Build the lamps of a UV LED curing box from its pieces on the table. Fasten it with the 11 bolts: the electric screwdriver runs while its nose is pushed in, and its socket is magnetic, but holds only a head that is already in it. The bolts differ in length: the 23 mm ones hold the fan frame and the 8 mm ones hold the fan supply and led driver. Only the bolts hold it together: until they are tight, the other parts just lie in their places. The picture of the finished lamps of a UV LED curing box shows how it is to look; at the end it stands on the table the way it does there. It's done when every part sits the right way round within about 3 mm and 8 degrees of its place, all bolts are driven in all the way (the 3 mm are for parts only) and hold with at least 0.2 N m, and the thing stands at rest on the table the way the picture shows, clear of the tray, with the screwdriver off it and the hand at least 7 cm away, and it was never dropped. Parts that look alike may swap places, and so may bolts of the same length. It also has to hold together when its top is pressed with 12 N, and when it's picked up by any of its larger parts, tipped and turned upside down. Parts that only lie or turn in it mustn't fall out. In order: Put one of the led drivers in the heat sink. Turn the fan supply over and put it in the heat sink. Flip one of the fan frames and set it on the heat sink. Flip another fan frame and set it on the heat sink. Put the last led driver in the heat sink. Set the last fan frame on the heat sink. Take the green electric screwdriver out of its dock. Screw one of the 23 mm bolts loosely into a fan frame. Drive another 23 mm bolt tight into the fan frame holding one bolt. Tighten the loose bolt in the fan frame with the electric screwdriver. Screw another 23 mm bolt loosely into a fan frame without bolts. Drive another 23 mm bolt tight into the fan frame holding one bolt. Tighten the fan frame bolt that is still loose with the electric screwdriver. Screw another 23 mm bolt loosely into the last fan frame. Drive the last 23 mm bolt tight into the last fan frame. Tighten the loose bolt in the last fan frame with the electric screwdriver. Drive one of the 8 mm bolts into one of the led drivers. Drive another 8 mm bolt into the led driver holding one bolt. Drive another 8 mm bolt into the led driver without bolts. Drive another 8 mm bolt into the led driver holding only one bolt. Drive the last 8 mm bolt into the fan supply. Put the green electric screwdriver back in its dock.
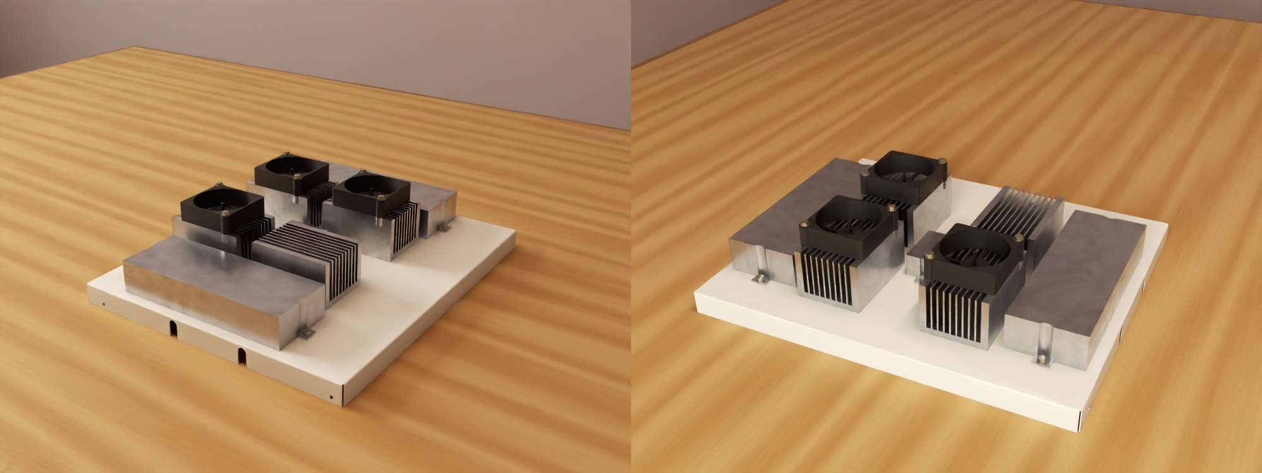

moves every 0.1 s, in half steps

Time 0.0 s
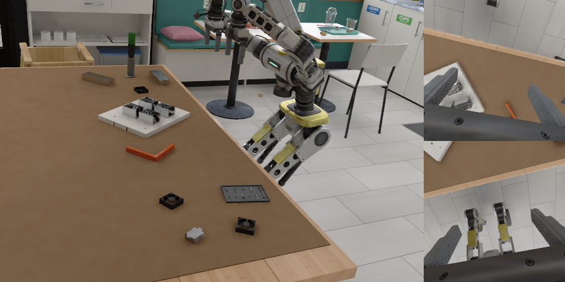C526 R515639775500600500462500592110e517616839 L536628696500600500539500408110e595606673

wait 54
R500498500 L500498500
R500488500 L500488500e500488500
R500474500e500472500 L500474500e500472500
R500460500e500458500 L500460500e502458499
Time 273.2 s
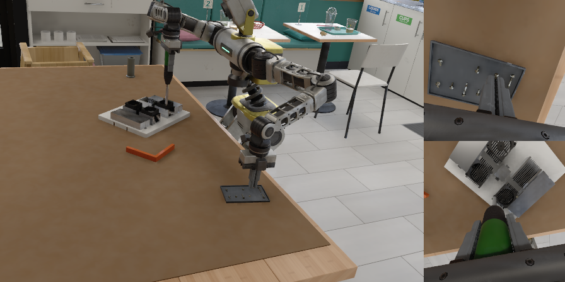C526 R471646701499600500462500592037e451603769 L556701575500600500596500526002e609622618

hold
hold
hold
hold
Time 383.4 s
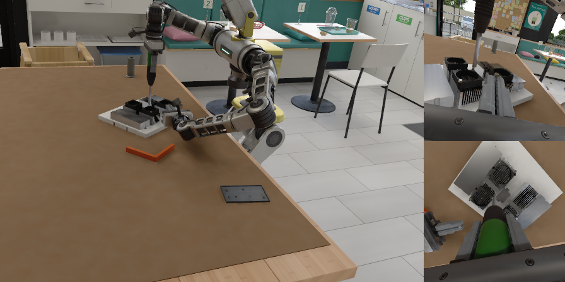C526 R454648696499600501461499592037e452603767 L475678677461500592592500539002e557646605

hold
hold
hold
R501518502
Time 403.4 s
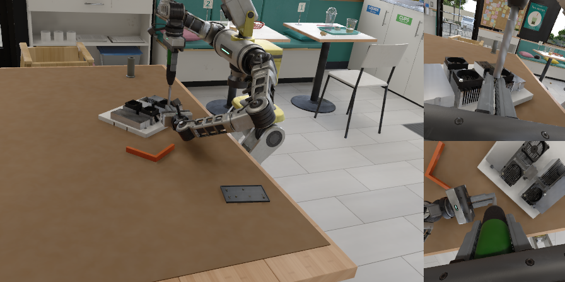C526 R475638676499600500461500592037e463596746 L475678677461500592592500539017e557646605

hold
hold
L502500499
R500494500 L503500495
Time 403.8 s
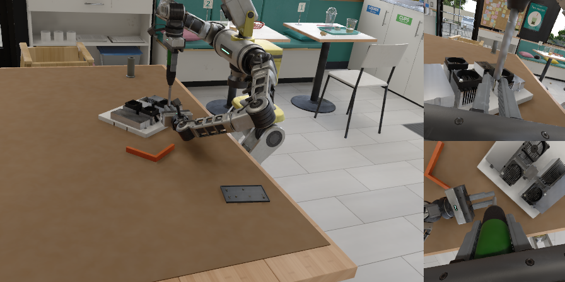C526 R475638676499600500461500592037e463596746 L475678677462500592592500538013e557646605

R497492503 L507500486
R491488508 L512502474499500496500
R477488520 L521504460498498489500
R458490534 L534508447498498473500
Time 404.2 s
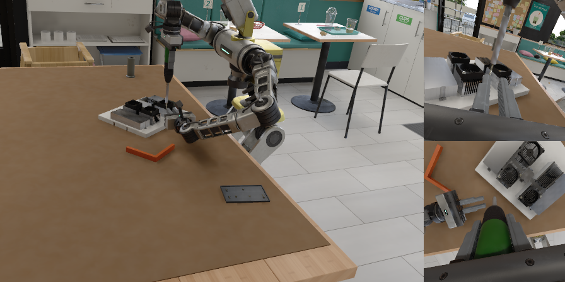C526 R471636679499600500461500592037e462596748 L479678670461503592592494539013e561644605

R443494547 L546512440496496456500
R430498557 L555514435494492441500
R426500561 L560516432492490433500
R426500561e478506561 L562518431492486430500
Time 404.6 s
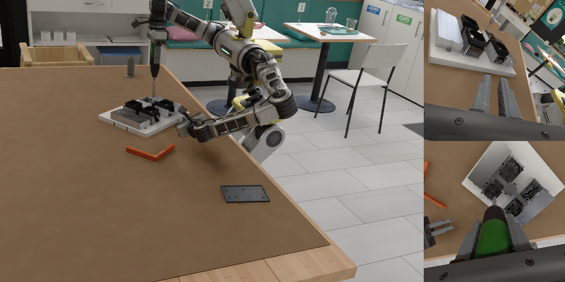C526 R458636690499600500461500592037e456598760 L490681657461522589581461545013e574635604

R425500560 L562518428494482431503
R425500560 L563516430494478431500
R429504556 L563516430492474433497
R440508547 L565516428491470434500
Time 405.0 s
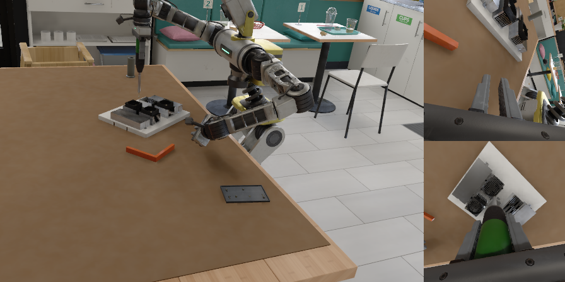C526 R440637704499600500461500592037e452600772 L505685639465549580537429560013e588629606

R458512534 L564516427491466437500
R477512520 L564516427489464438500e545494519
R491508508e499502508 L564516427489460441497
R497502503 L562516425487456445500e536494517
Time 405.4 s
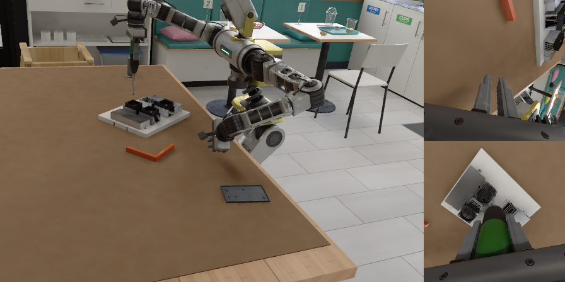C526 R435640708499600500461500592037e451602776 L519689623471570565483429569010e598627611

L562516425486454446500
L564516427485450449500
R502496499 L564514427484448453500
L564514424481446456500e523492514
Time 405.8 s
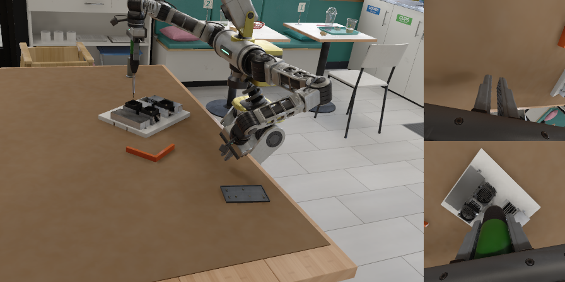C526 R435640708499600500461500592037e451602776 L533692606479586546435453559010e604624615

L564514421480444459500
L564512424479442463500
L565512425478440466500
L564512424477438470500
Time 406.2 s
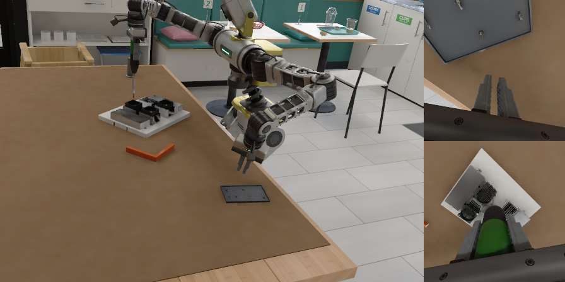C526 R435640708499600500461500592037e451602776 L546695591488596526408479532010e609622618

L562512425475440474500e515494511
L561512427475442480500
L551510437476450484500
L539508456482464489500
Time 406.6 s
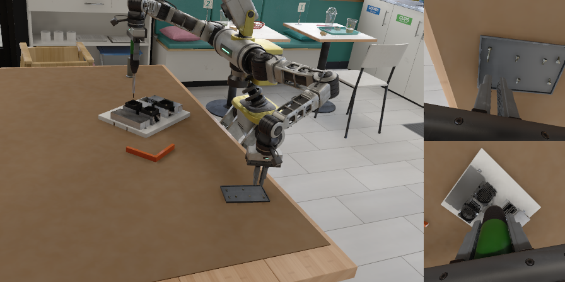C526 R435640708499600500461500592037e451602776 L560697574498600503401498488010e611620619

L523502475489478494500
hold
L502500499
hold
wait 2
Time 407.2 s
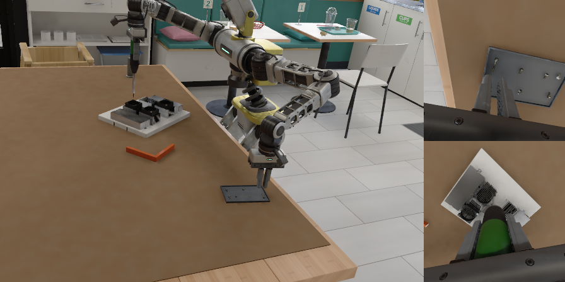C526 R435640708499600500461500592037e451602776 L562698572500600500402500482010e611619620

hold
hold
hold
hold
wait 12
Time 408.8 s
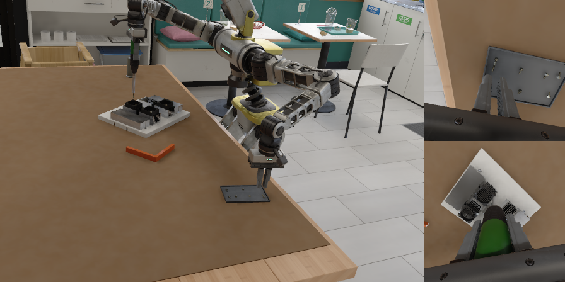C526 R435640708499600500461500592037e451602776 L562698572500600500402500482010e611619620

hold
hold
hold
hold
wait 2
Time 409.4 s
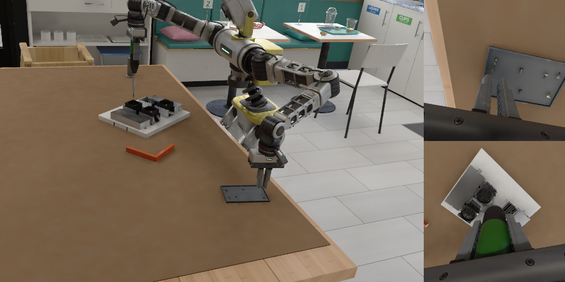C526 R435640708499600500461500592037e451602776 L562698572500600500402500482010e611619620

hold
hold
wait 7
R500498500 L500502497
R500502500 L500504494
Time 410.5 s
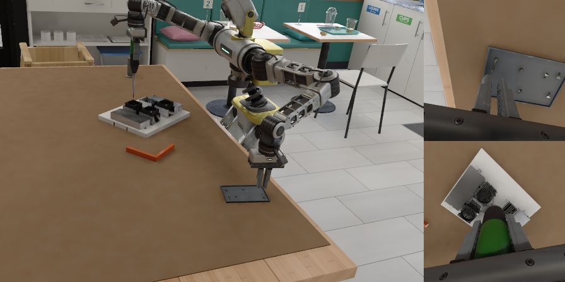C526 R435640708499600500461500592037e451602776 L562698572500600500402500482010e611619620

R500506500 L502508493
R500508500 L502514487
R500508500 L503518485
R500508500 L502518487
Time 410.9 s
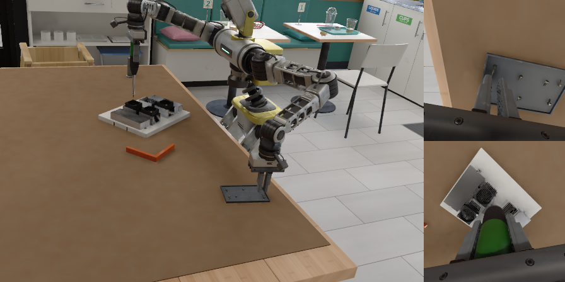C526 R435642708499600500461500592037e451603776 L562701569500600500402500482010e609620618

R501508502 L503516492
R501506502 L503514497
R498502501 L500512500
L500508500
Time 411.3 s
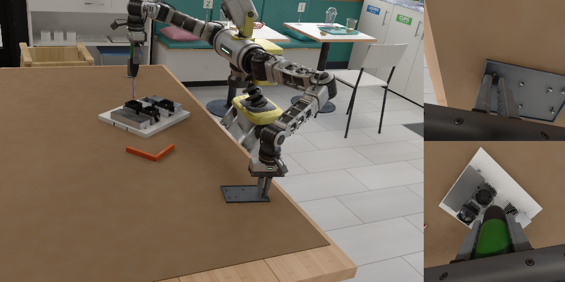C526 R435644708499600500461500592037e450604777 L563704568500600500402500482010e608621617

L500504500
R500498497
hold
R503498500
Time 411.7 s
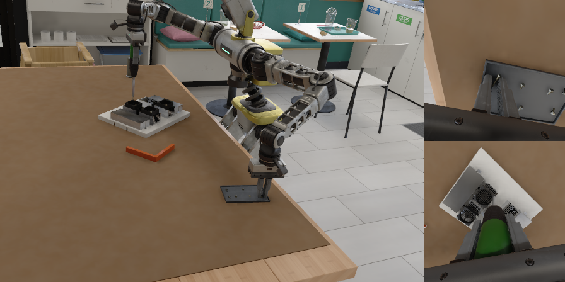C526 R435644707499600500461500592037e450604776 L563704568500600500402500482010e608621617

hold
R501496502
hold
hold
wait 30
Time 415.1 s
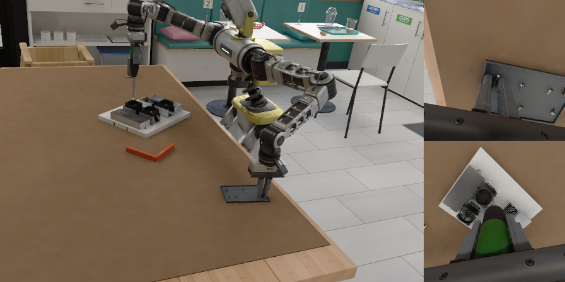C526 R435644708499600500461500592037e450604777 L563704568500600500402500482010e608621617

L500500500500502500500
R500500500 L500500500500508500500
R500502500 L501500502500514500500
R500504500 L501500502500518500500
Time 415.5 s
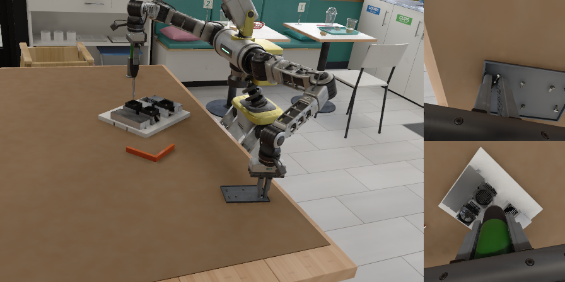C526 R435645708499600500461500592037e450604777 L563704568500600500401500490010e608621617

R500504500 L500500500500516500500
R500504500 L502500499500508500500
R500504500 L502500499500504500497
R500502500
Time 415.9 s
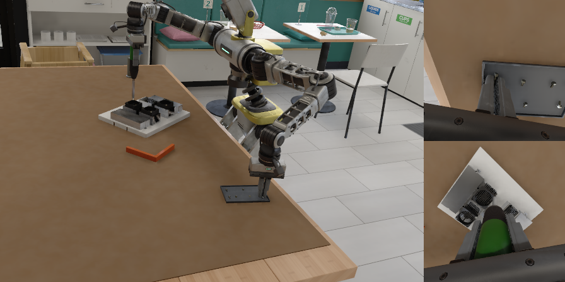C526 R435646708499600500461500592037e450605777 L563704568500600500400500496004e608620617

R500500500 L500500500500500500497
hold
hold
hold
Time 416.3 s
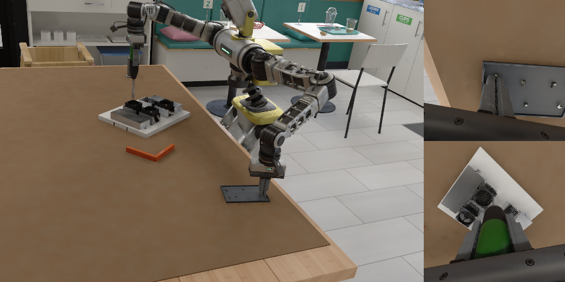C526 R435646708499600500461500592037e450605777 L563704568500600500400500496001e608620617

hold
L500500500500500500508
hold
L500498500
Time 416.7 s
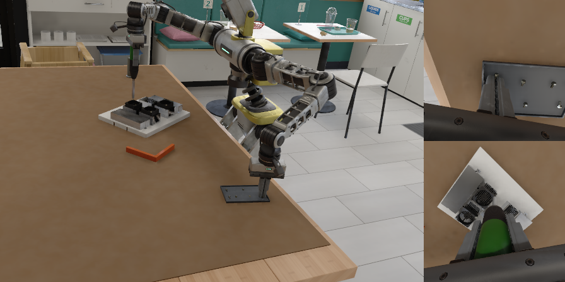C526 R435646708499600500461500592037e450605777 L563704568500600500400500496002e608620617

L500494500
L500486500500500500508
L500482500
L501484502
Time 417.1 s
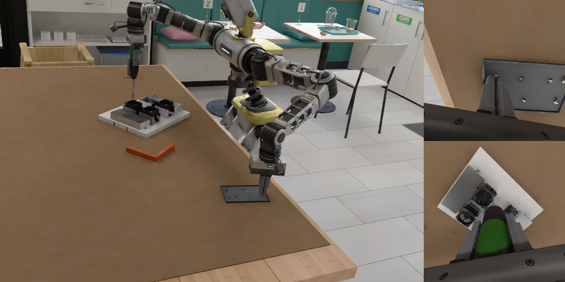C526 R435646708499600500461500592037e450605777 L563701568500600500400500496002e608620618

L501490502
L500494500
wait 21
R500498500
hold
R500494500
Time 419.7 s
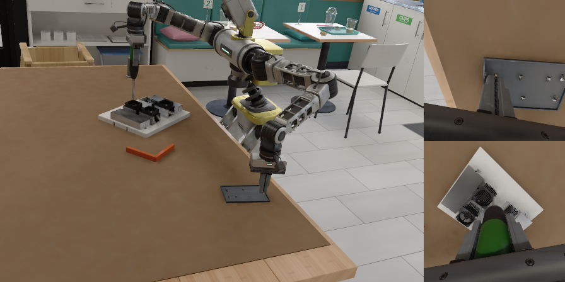C526 R435646708499600500461500592037e450605777 L563700568500600500400500496002e609620618

hold
hold
hold
R502500499
hold
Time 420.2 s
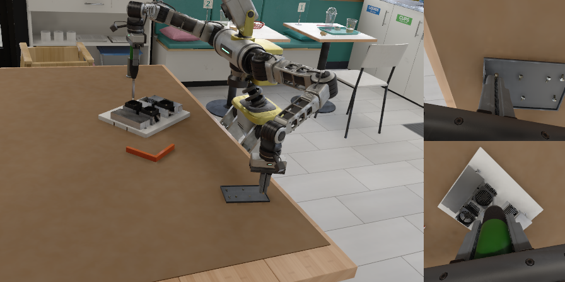C526 R435646708499600500461500592037e450605777 L563700568500600500400500496002e609620618

R500500500
hold
hold
R500498500
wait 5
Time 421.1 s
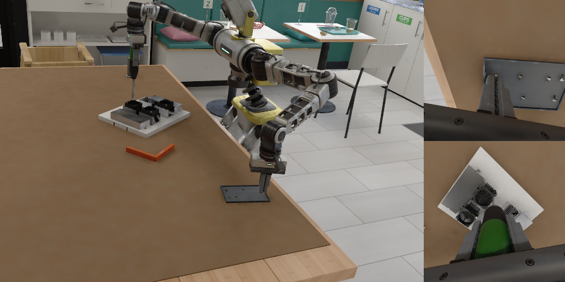C526 R435647708499600500461500592037e450605777 L563700568500600500400500496002e609620618

hold
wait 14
L494500508503506500500e501508502
R500500500 L483498523507516505500
R500504500 L466494543513530510500
